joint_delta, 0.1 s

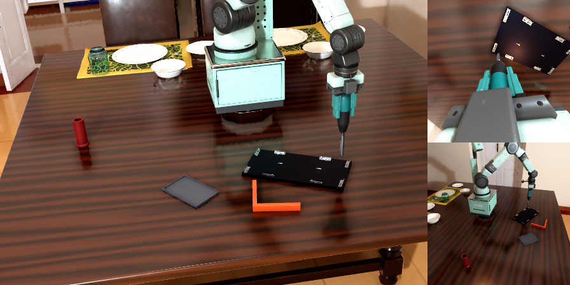R joints -31 41 -2 99 2 40 23, 440 217 183, 0 0 -100, 7 -100 0, 35. Camera 1885 -324 947, -87 9 -49, 14 99 -6

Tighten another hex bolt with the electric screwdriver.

R536470518559482471426490
